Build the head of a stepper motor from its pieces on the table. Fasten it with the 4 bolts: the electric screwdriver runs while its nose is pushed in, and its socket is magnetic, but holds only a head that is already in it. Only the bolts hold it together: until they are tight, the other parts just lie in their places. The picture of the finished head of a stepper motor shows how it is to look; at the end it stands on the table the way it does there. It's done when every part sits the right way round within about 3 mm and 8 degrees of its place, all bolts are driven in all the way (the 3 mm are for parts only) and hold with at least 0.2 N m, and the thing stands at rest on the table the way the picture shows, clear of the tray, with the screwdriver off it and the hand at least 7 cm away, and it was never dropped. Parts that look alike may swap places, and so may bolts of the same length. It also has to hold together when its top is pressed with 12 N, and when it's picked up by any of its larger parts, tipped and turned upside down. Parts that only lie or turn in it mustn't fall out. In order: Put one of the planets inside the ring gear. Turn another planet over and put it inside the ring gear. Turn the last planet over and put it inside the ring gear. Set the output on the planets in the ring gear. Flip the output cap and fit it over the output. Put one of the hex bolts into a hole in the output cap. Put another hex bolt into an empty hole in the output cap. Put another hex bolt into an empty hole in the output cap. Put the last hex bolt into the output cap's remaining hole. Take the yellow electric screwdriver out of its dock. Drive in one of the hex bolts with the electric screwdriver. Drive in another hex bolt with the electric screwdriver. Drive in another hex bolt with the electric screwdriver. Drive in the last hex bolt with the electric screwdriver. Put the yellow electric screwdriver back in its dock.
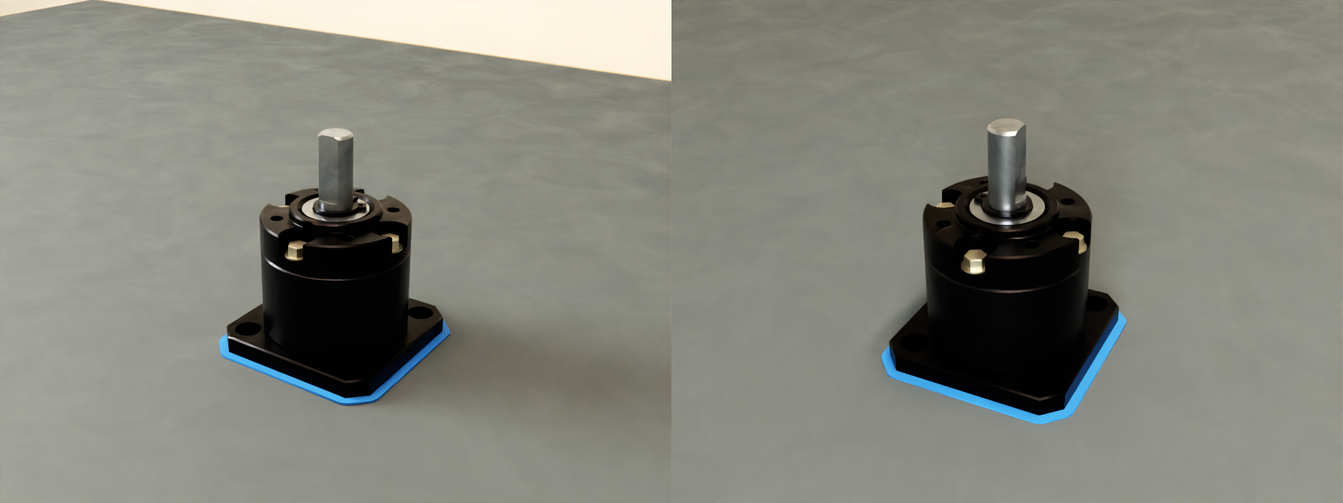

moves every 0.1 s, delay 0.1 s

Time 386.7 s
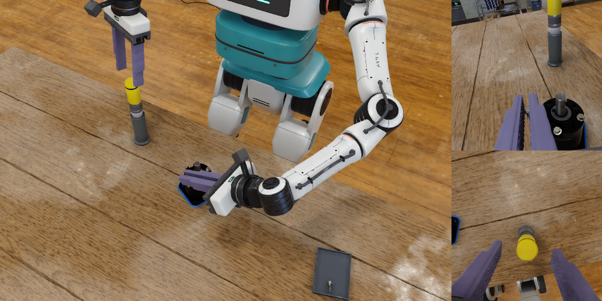C548 R443680474490599492435500576070e404632536 L477713421427544552558501581008e586673431

L499506512
L500508507
L500506502
L500505500
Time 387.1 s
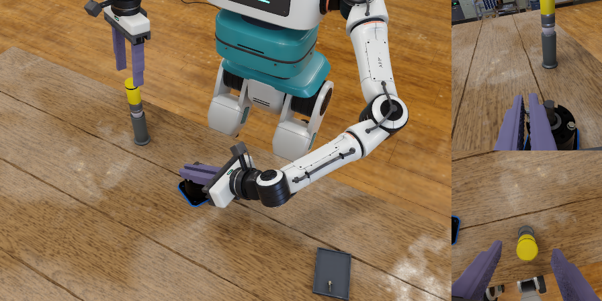C548 R443680474490599492436500576070e404632536 L477716426427544552558501581008e589675432

L499504500
L499503501501500501500
L499503501
L499504501501500501500
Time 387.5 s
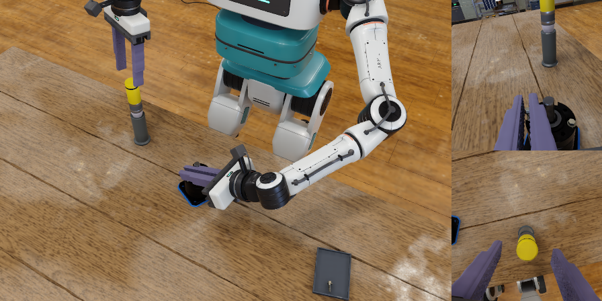C548 R443680474490599492436500576070e404632536 L476717426426543552558501581008e588676433

L499504502501500501500
L499504502501500502500
L499504503502500502500
L500504502502500502500
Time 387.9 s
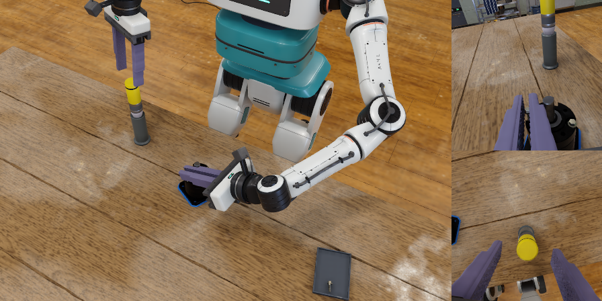C548 R443680474490599492435500576070e404632536 L476717426425540553558501581008e588677433

L500504502502501502500
L500504501502501502500
L500502501502500503500
L500500501502500504500
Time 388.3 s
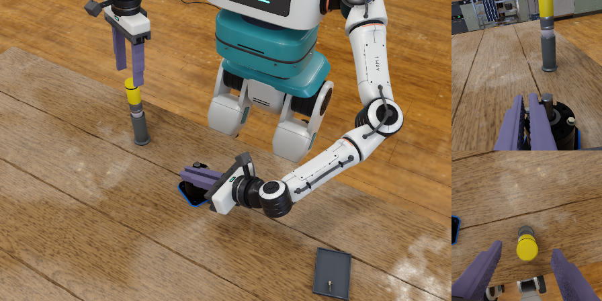C548 R443680474490599492436500576070e404632536 L477718427424536554558501581008e587679434

L499500500503500503500
L499500500503500503500
L500500500502500503500
L500500501502500503500
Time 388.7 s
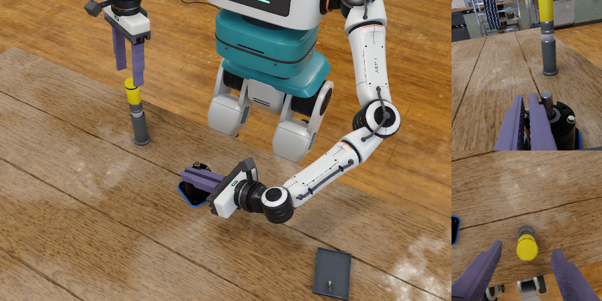C548 R443680474490599492436500576070e404632536 L477718426422530555558500581008e587681435

L500500500502500503500
L501500500502500503500
L501500499502500503500
L500500499502500503500
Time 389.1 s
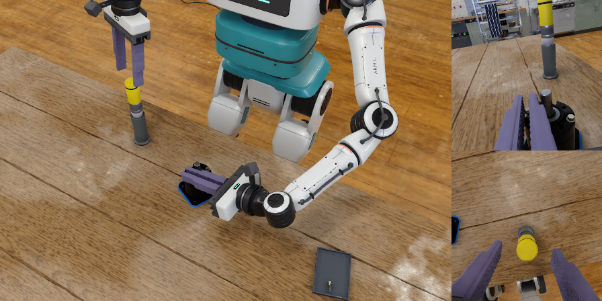C548 R443680474490599492436500576070e404632536 L477718426421525556558501581008e586683436

L500500499502500503500
hold
hold
hold
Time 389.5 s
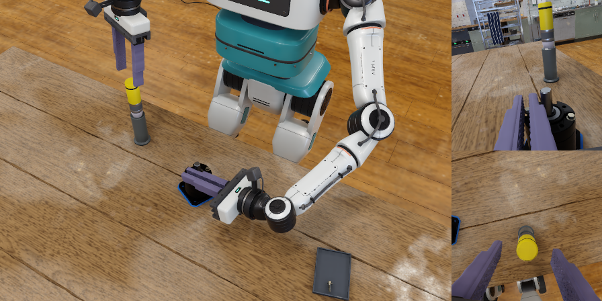C548 R443680474490599492436500576070e404632536 L477718426420520557558501581008e585684437

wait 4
L500501499
L500501499500500500505
hold
hold
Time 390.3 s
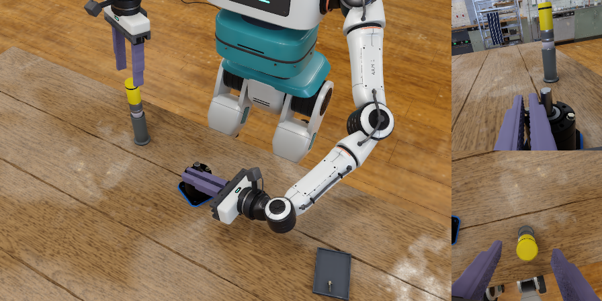C548 R443680474490599492436500576070e404632536 L477718426420520557558501581008e585684437

hold
hold
hold
hold
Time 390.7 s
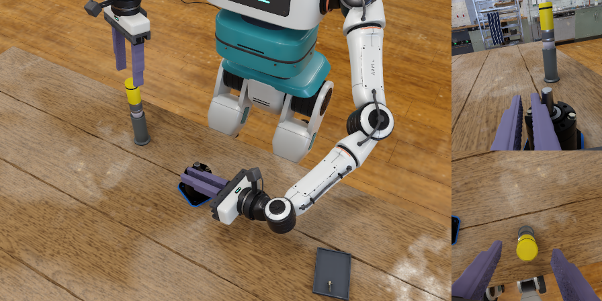C548 R443680474490599492436500576070e404632536 L477718426420520557558501581013e584684437

hold
hold
hold
hold
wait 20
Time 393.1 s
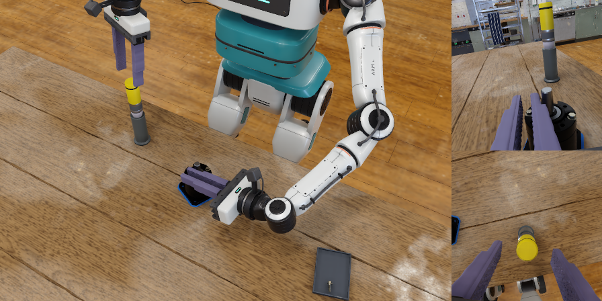C548 R443680474490599492436500576070e404632536 L477718426420520557558501581013e585684437

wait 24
L501499501
L501496500
L500490500
L499483500
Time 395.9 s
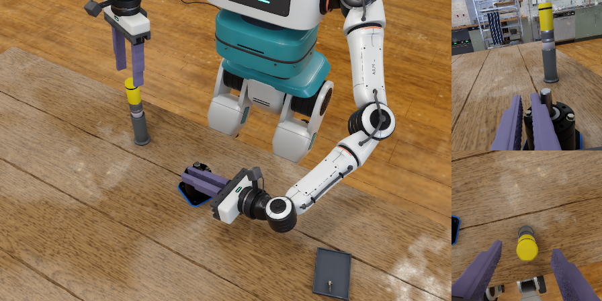C548 R443680474490599492435500576070e404632536 L478717426420521557558501581013e585684437

L502479498499500500500
L506478496497501500515e511486493
L514482491493502498500
L521488486488503496500
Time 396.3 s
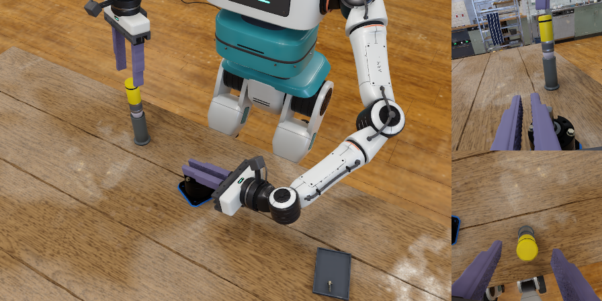C548 R443680474490599492436500576070e404632536 L479708424421523557559503581013e589680435

L530496479483504495500
L537504472479505493500
L541510469478507492500
L543512469477508491500
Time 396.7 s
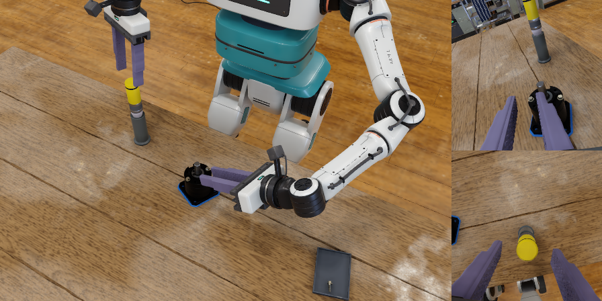C548 R443680474490599492436500576070e404632536 L494708414428545552565519574028e596671432

L543513470477509491500e511479496
L543513471478510491500
L543514470479511490500
L543513469479512489500
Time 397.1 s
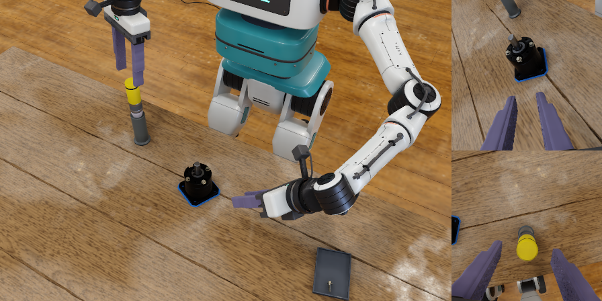C548 R443680474490599492435500576070e404632536 L513713401442570541577531555028e601663430

L543511468480513488500
L543510467481513488500e501484497
L545511467482514488500
L547512467482515487500
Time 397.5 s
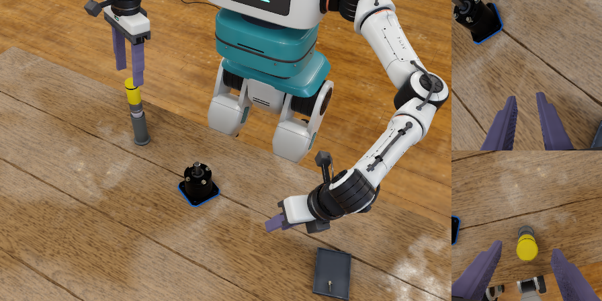C548 R443680474490599492436500576070e404632536 L532718387463589527591529529028e603657429

L546514468483515486500
L542515470484514486500
L536516474487513486500
L529515477489512488500
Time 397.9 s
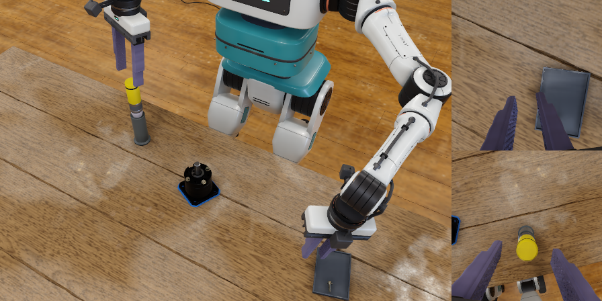C548 R443680474490599492436500576070e404632536 L552725374487599510599513502028e604654429

L520512483492509491500
L513509489494506494500
L506505494497503497500
Le500496499
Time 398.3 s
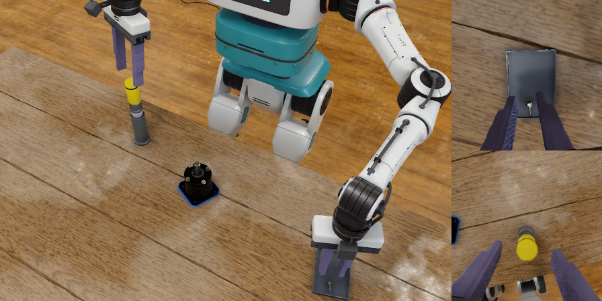C548 R443680474490599492436500576070e404632536 L560729368499600500599501489028e603654429

hold
hold
hold
hold
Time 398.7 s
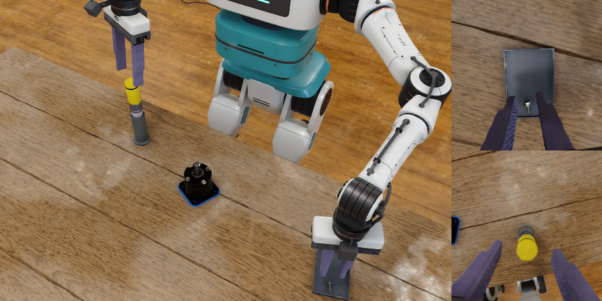C548 R443680474490599492436500576070e404632536 L560730368500600500599500489028e603653429

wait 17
L500500500500500499484
L500501500
L500502500
L501504500
L500506500
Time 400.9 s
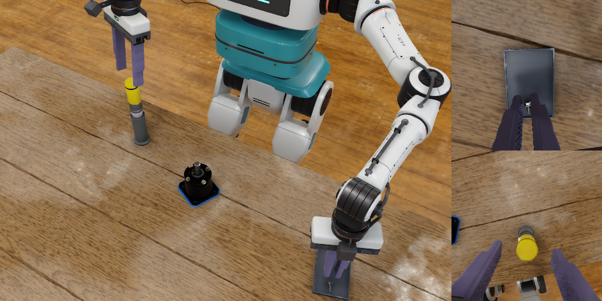C548 R443680474490599492436500576070e404632536 L560730368500600500599500489012e603653429

L499506500
L500505499
L500506499500501501500
L500507500
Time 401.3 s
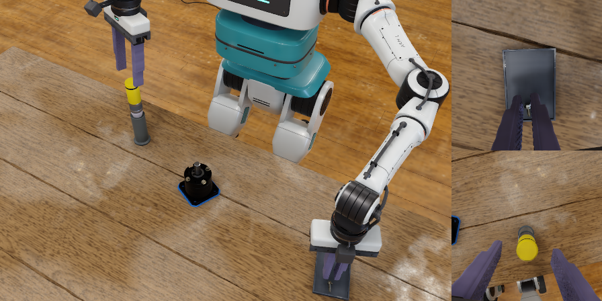C548 R443680474490599492436500576070e404632536 L560732367501600500599500489012e602655429

L500507500
L501507500
L500506500
L500505499
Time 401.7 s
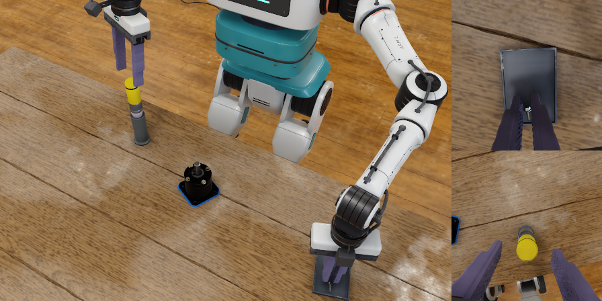C548 R443680474490599492436500576070e404632536 L560735367500600500599500488012e602656429

hold
L500501500
hold
hold
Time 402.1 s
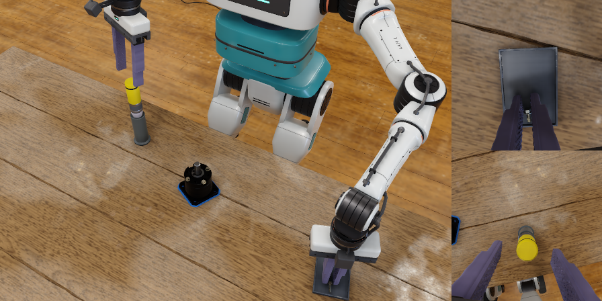C548 R443680474490599492436500576070e404632536 L560737367500600500599500488012e602657429

hold
L500500500500500500496
hold
L500500500500500500496
hold
L500500500500500500497
hold
